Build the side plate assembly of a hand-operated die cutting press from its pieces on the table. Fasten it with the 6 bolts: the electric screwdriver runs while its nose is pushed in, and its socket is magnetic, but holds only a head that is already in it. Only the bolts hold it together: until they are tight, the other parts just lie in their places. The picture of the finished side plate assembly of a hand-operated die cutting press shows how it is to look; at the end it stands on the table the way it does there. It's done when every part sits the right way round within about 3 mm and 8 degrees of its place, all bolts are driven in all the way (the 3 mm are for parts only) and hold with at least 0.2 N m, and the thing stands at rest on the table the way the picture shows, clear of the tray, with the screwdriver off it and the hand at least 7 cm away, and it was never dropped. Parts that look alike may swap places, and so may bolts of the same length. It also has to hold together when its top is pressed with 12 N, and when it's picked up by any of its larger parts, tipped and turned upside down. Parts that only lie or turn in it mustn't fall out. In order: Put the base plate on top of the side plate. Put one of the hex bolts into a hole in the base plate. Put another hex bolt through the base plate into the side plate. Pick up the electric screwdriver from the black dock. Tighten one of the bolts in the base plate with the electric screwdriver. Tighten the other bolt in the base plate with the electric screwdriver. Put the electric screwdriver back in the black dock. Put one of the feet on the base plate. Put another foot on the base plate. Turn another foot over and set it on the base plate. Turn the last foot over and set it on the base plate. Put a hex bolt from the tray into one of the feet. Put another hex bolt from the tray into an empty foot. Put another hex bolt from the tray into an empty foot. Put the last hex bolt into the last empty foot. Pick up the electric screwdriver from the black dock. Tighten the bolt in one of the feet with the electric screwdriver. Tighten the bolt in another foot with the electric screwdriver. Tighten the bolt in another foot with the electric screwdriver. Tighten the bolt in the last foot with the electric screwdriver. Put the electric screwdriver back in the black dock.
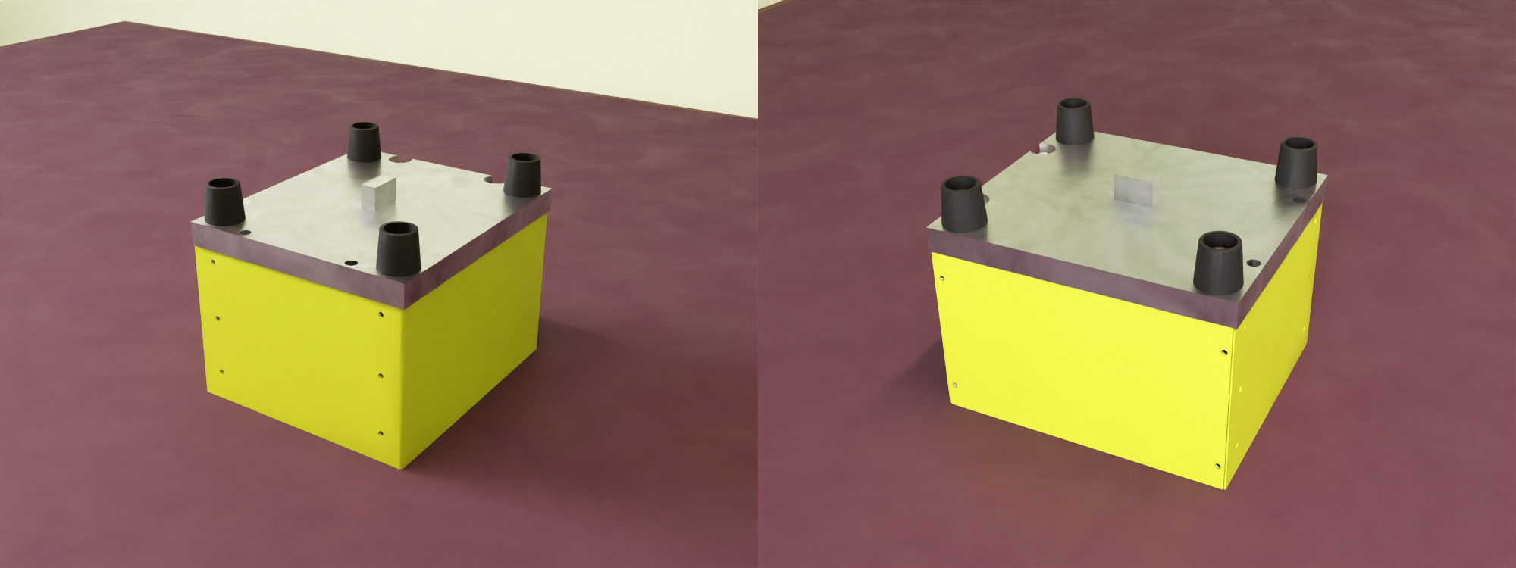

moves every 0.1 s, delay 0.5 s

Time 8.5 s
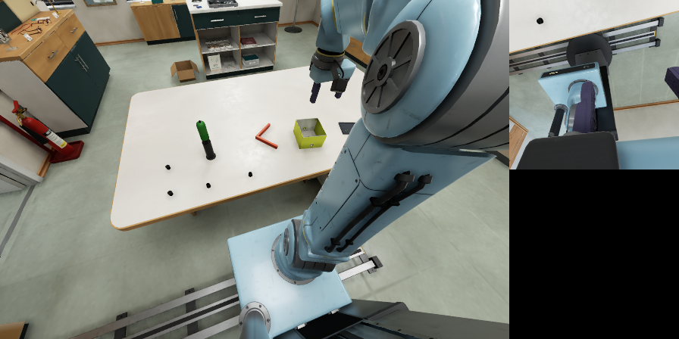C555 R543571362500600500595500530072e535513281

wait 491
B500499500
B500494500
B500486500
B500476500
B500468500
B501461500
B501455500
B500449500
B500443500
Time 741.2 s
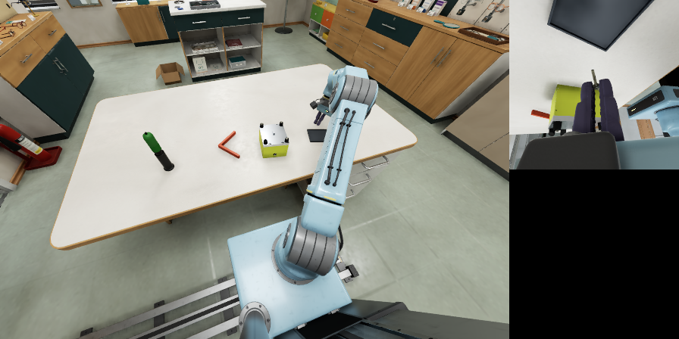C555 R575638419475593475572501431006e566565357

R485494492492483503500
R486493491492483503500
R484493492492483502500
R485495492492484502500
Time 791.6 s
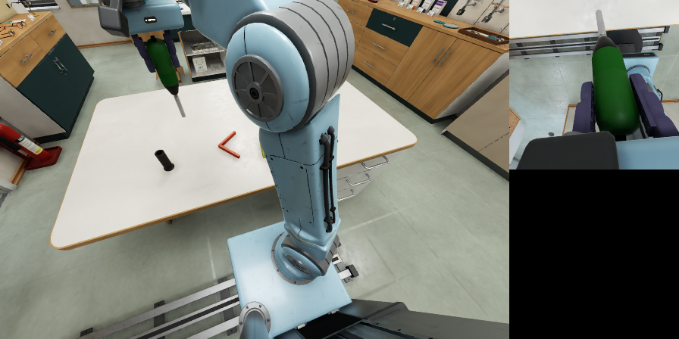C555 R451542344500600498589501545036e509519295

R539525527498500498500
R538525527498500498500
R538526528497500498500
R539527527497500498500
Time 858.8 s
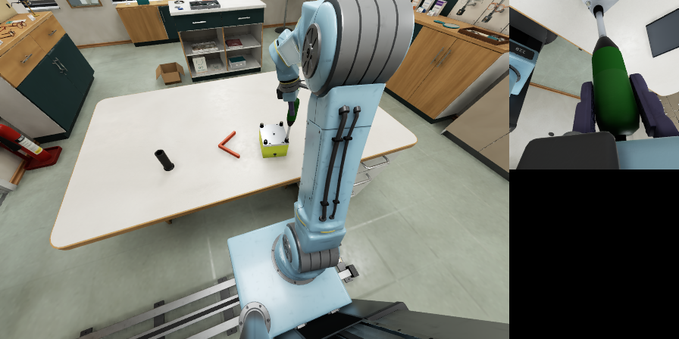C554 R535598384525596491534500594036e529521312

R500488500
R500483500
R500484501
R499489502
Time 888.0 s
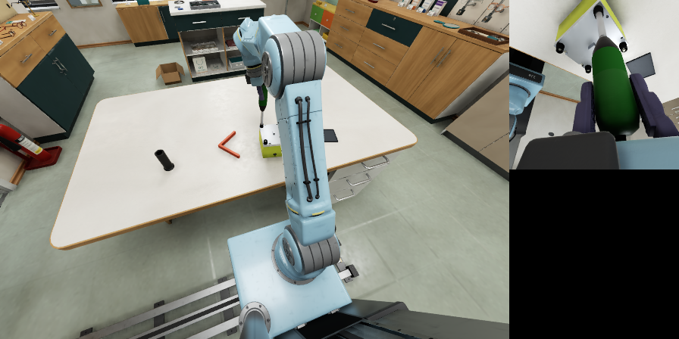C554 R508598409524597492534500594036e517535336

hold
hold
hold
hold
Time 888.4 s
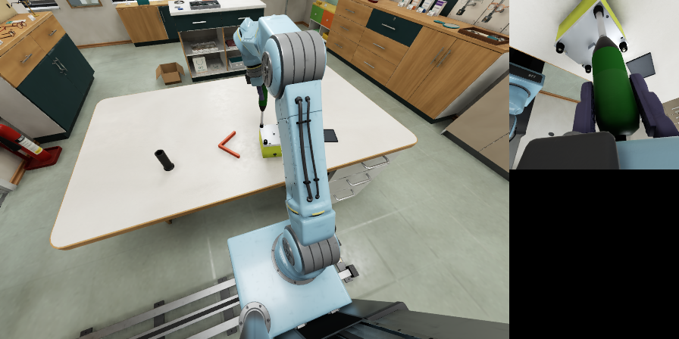C554 R508598409524597492534500594036e517535336

hold
hold
hold
hold
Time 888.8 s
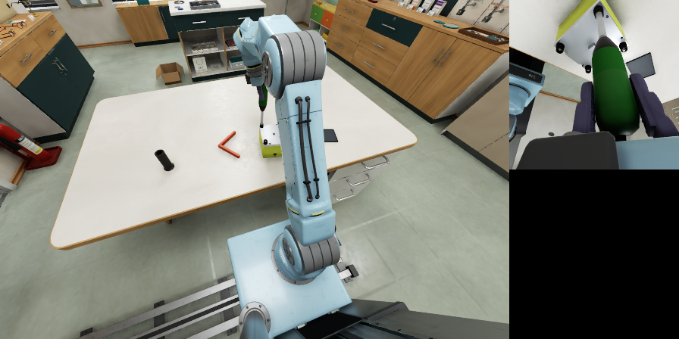C554 R508598409524597492534500594036e517535335

hold
hold
hold
hold
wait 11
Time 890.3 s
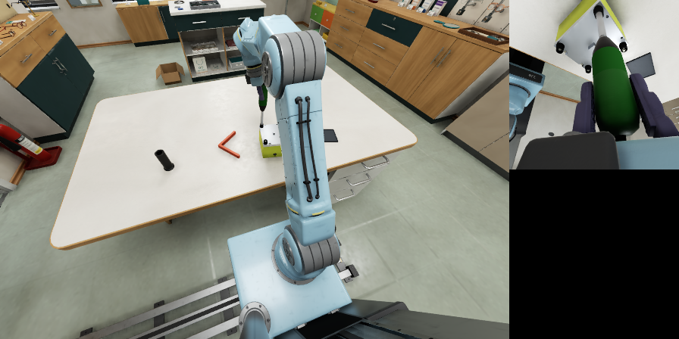C554 R508598409524597492534500594036e517535335

hold
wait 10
R501505501
R501497501
R502489501
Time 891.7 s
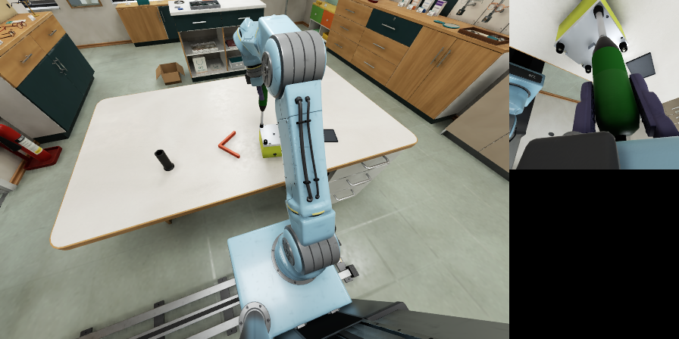C554 R508598409524597492534500594036e517535335

R510483502
R520477503
R532483506500500499500
R538493508
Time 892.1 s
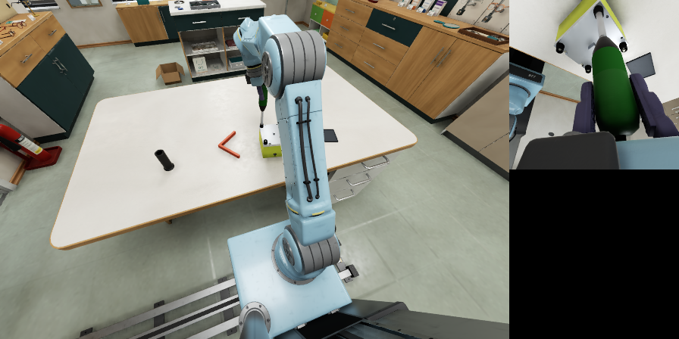C555 R508598409524597492534500594036e517535335

R538500507
R533502506
R521505504
R511508502
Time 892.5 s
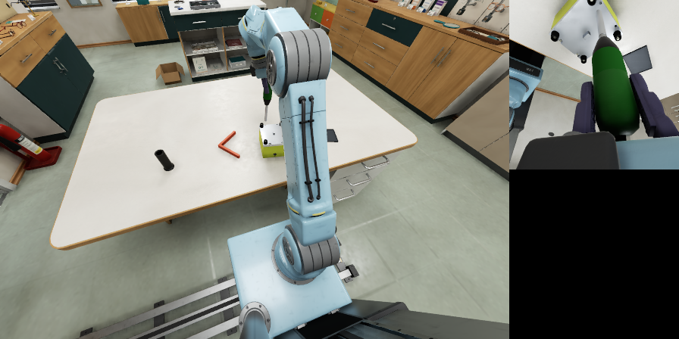C555 R514590410524597491534500594036e519535335

R504506501
hold
hold
hold
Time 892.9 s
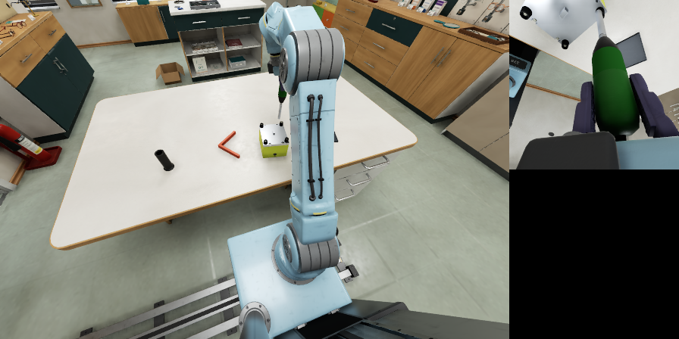C555 R529591413525597491534500594036e525535336

R500499500
hold
hold
hold
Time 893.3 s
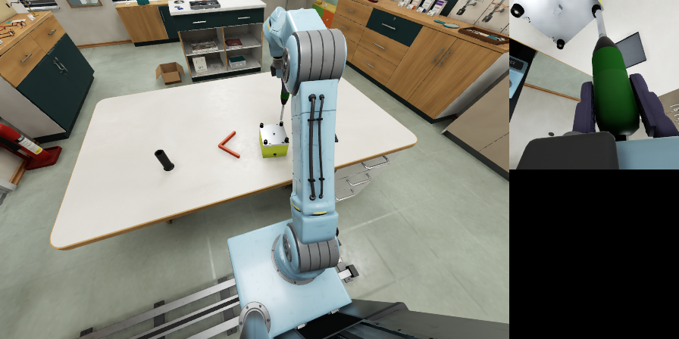C555 R531593413525597491534500594036e526535337

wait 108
R500499499500504500500
R500500498500510500500
R500500498500513500500
R500500499500512499500
R500500498500512499500
R499501498500512500500
R500500499501508500500
R500500500501503500500
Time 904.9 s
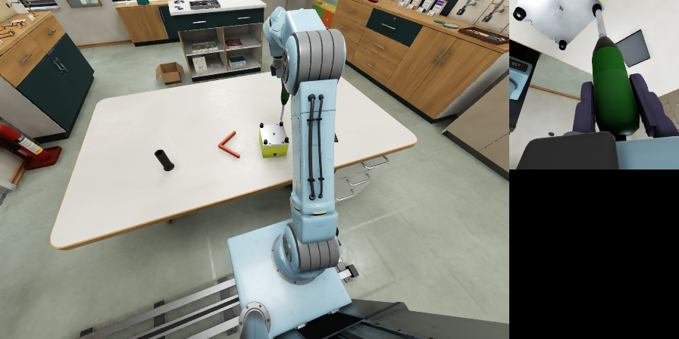C555 R531593412524597489540500591036e526536337

R500500500
hold
hold
R500499499
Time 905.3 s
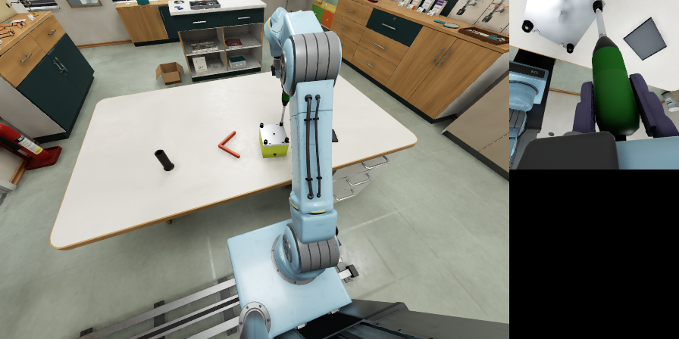C555 R531594412522596484557501582036e526537339

hold
hold
hold
hold
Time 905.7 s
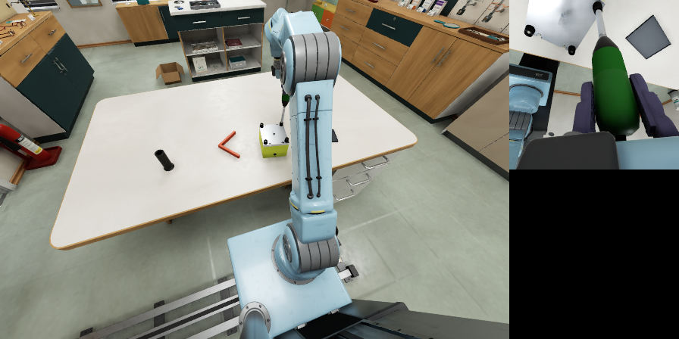C555 R531594412521596484559500581036e526537339

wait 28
R499499500
R499501500
R499502500
hold
R500500500
hold
R500500501
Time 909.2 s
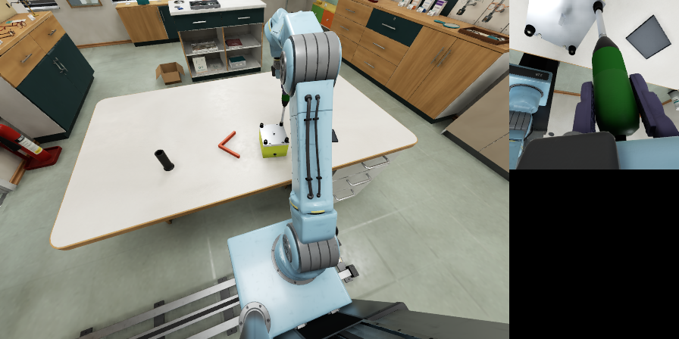C555 R531594412521596485559500581036e526537339

hold
R499499501
hold
hold
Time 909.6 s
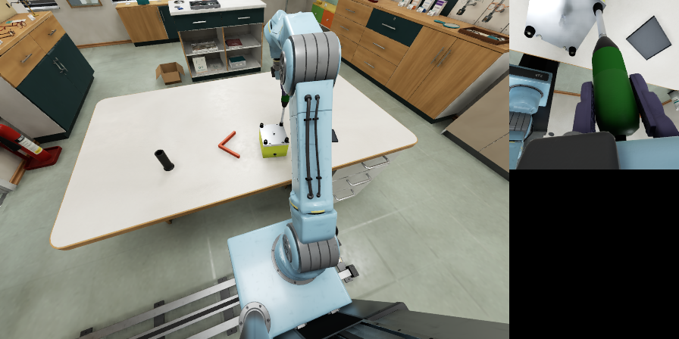C555 R531595412521596484559500581036e525537339

hold
hold
hold
hold
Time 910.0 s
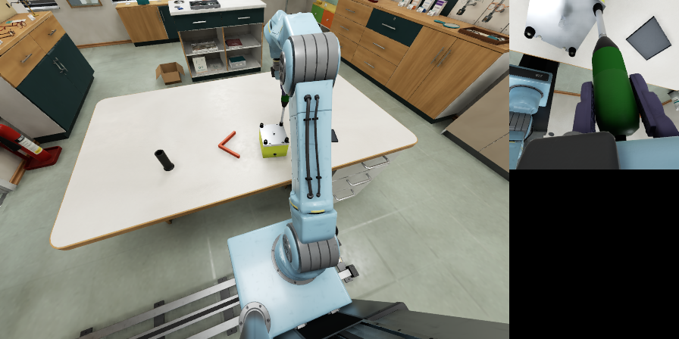C555 R531595412521596484559500581036e525537339

hold
hold
hold
hold
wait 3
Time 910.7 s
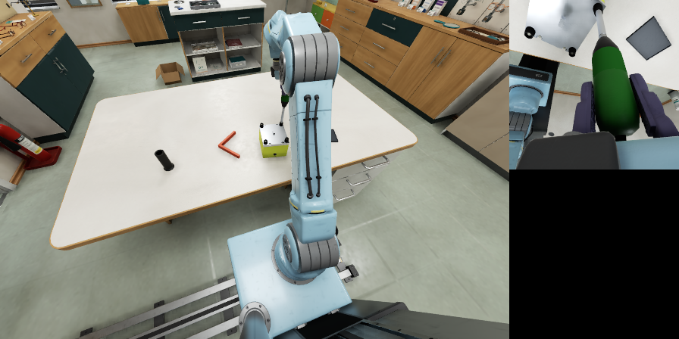C555 R531595412521596484559500581036e525537339

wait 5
R501499500
hold
R500500500
hold
hold
R500500500
hold
hold
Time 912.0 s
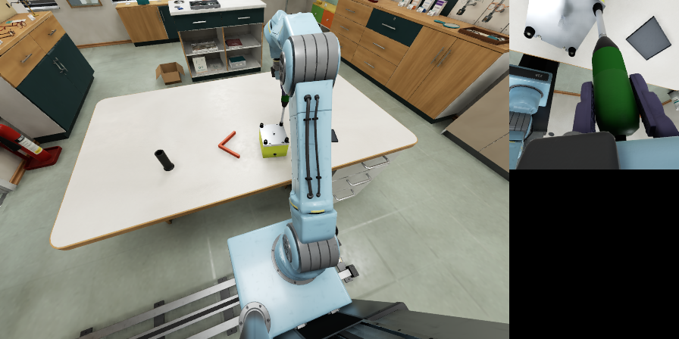C555 R531595412521596484559500581036e525537339

R500500500
hold
hold
hold
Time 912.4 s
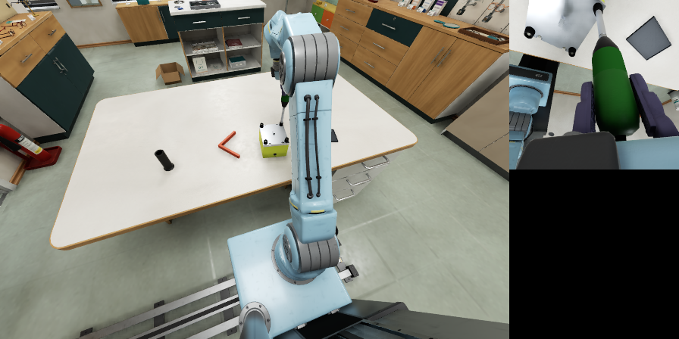C555 R531595412521596484559500581036e525537339

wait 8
R500501500
R500503500
R500504500
hold
R500503500
R500504500
hold
R500504501
hold
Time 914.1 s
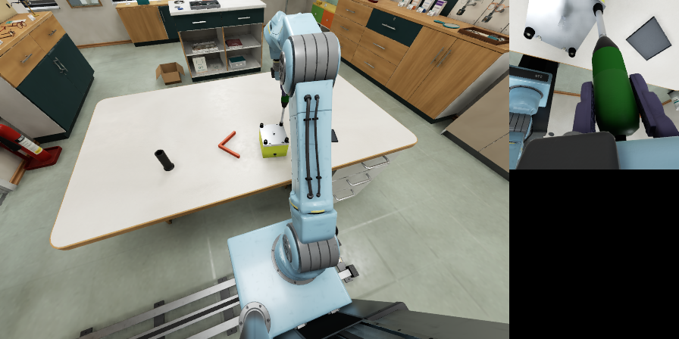C555 R531596412521596485559500581036e525537339

R500504501
R500504500
hold
R500504500
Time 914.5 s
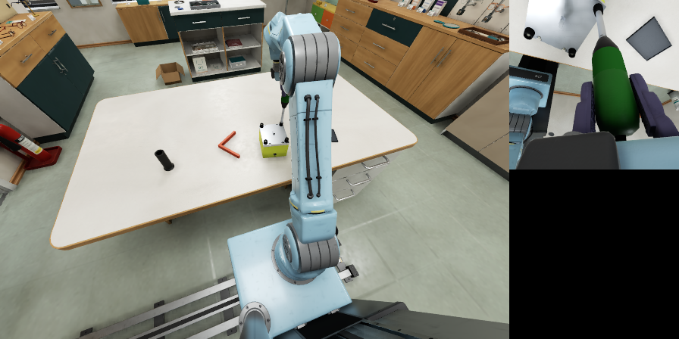C555 R531596412521597485559500581036e525537339

hold
R500504501
hold
R500505501
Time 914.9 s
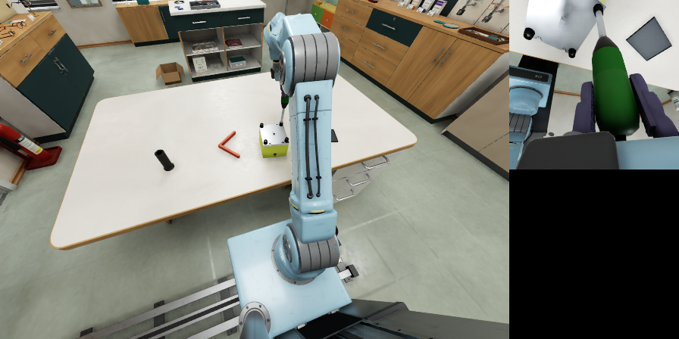C554 R531596412521596485559500581036e525537339

hold
hold
hold
hold
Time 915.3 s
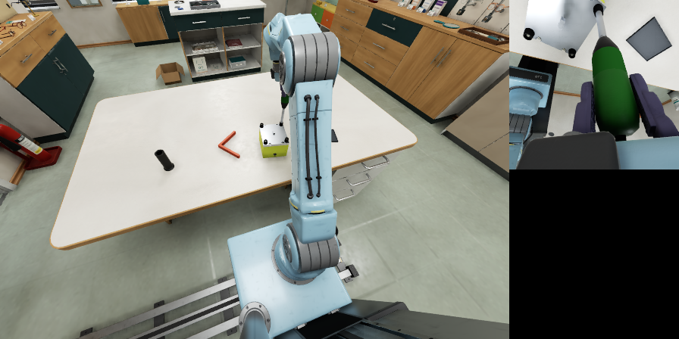C554 R531597412522596485559500581036e525537339

hold
hold
hold
hold
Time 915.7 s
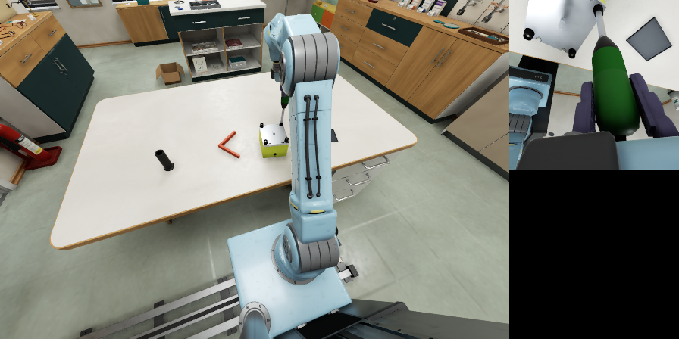C554 R531597412522596485559500581036e525537340

hold
hold
hold
hold
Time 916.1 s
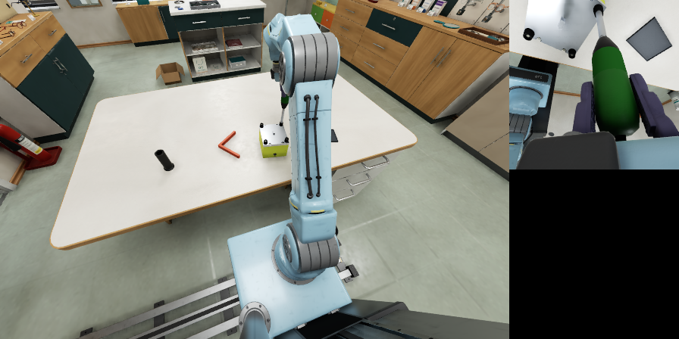C554 R531597412522596485559500581036e525537340

R500504500
hold
R500505501
hold
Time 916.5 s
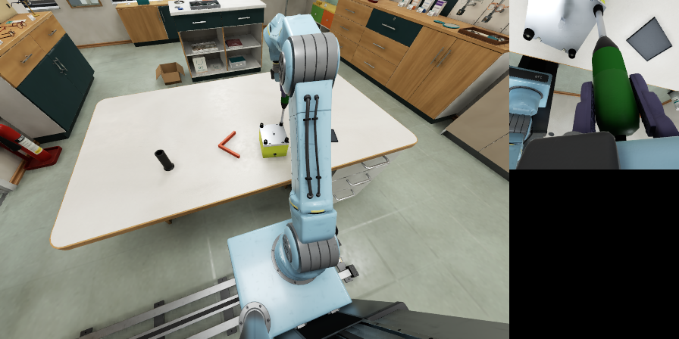C554 R531597412522596485559500581036e525537340

hold
hold
hold
hold
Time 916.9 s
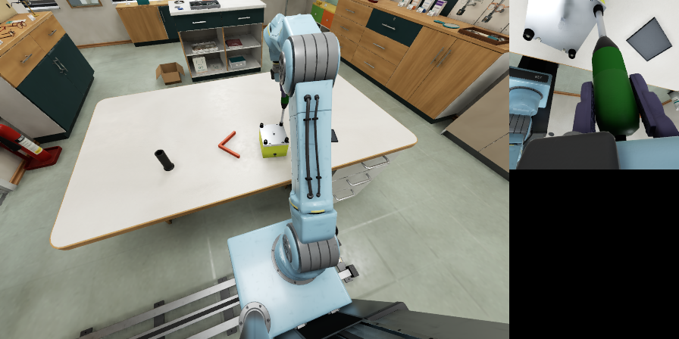C554 R531597412522596485559499581036e525537339

hold
hold
R500505500
hold
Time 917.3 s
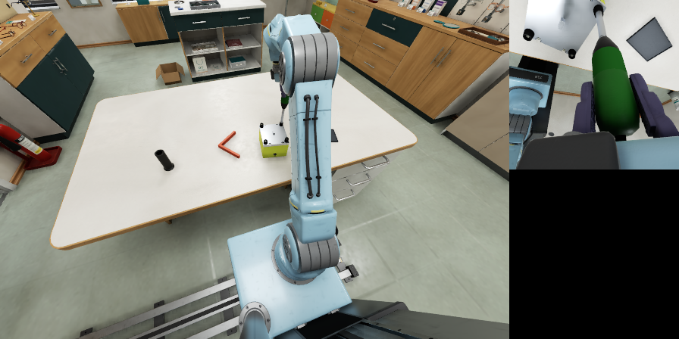C554 R531597412522596485559500581036e525537340

hold
hold
hold
hold
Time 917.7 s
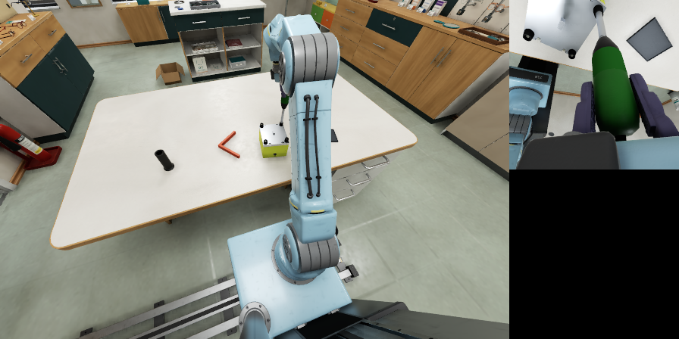C554 R531597412522596485559500581036e525537340

R501505501
hold
hold
hold
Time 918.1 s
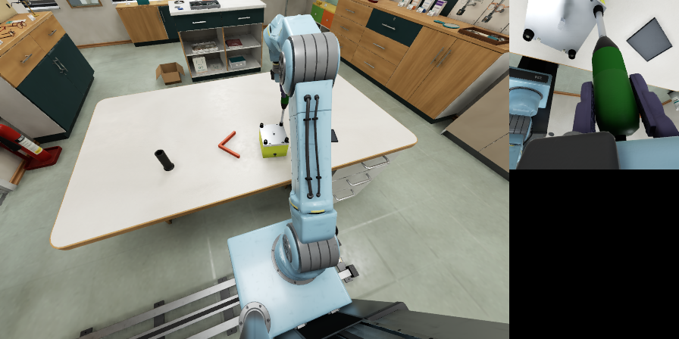C554 R531597412522596485559499581036e525537339

hold
R500505500
hold
hold
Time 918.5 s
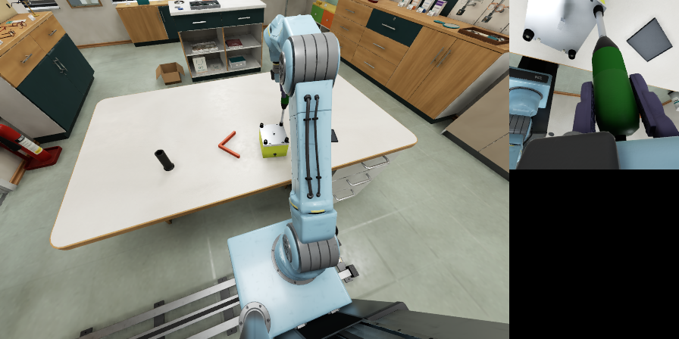C554 R531598412521597485559500581036e525537340

hold
hold
R500505501
hold
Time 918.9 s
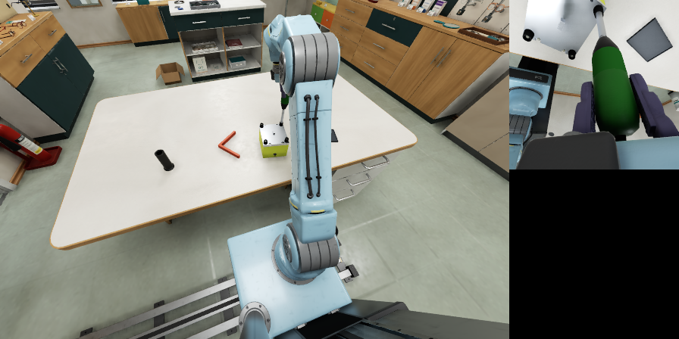C554 R531598412521597485559500581036e525537339

hold
hold
hold
hold
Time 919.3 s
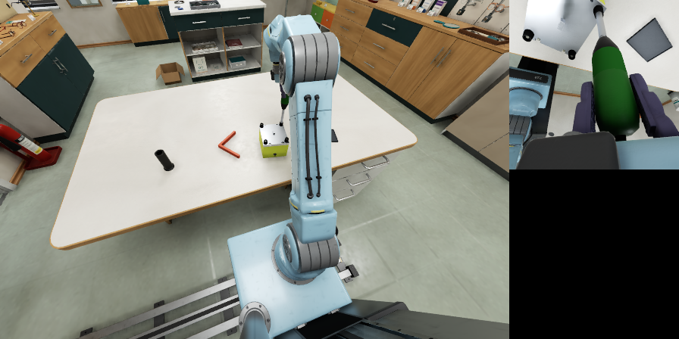C554 R531598412521597485559499581036e525537339

hold
hold
hold
hold
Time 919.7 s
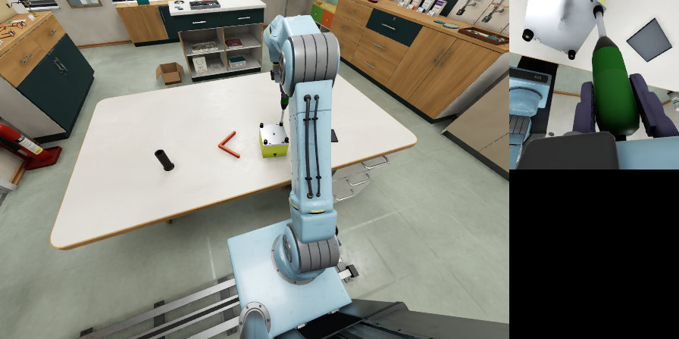C554 R531598412522596485558500581036e525537340

hold
hold
hold
hold
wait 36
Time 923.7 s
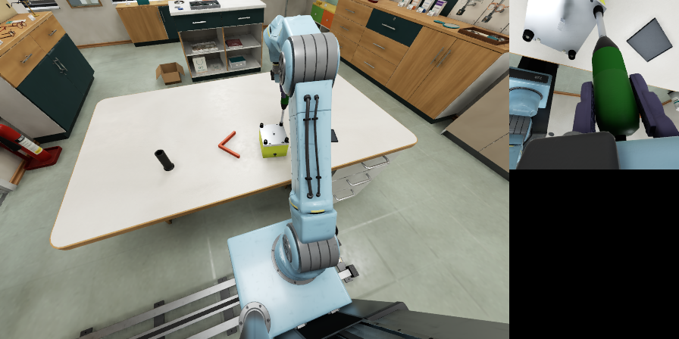C554 R531598412522596485559500581036e525537340

hold
hold
hold
hold
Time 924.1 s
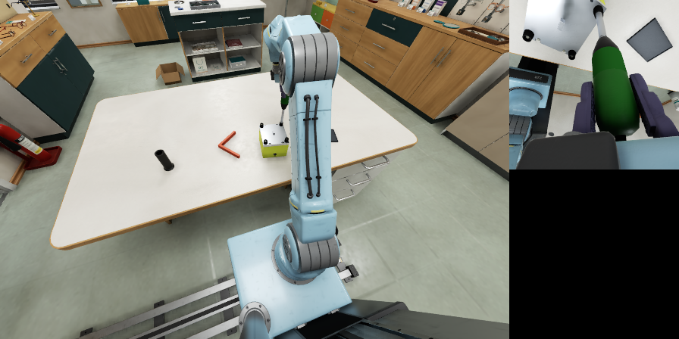C554 R531598412522596485559500581036e525537340

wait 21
R500500501
R500495501
R500490501
R500485500
R500483500
R500487501
R499491502
R499493502
hold
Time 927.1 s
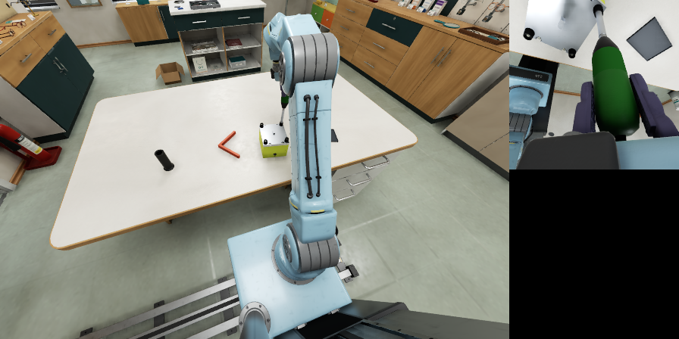C555 R531596412521596484559500581036e525537339

hold
R499499500
hold
hold
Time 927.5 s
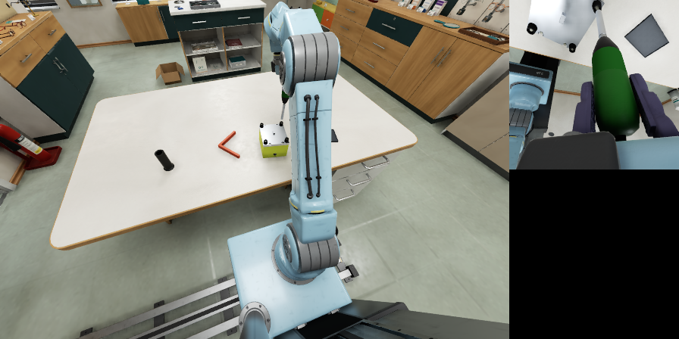C555 R530590412521597485559500581036e525537339

hold
hold
hold
hold
hold
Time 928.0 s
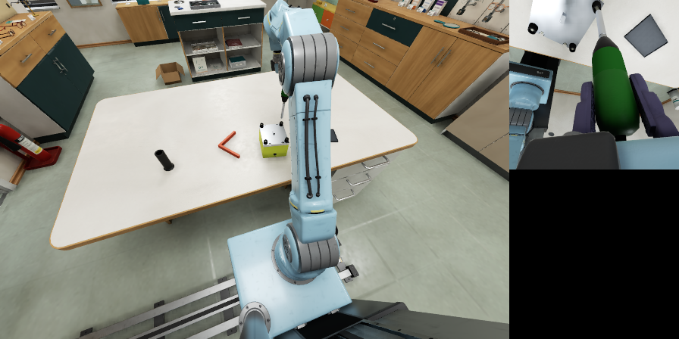C555 R530590413521596484559500581036e525537339

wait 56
R497494499
R492487497
R479485493500497500500
R465489488500493500500
R457494484500488500500
R456499482500484500500
R455501483500482500500
R455500485500482500500
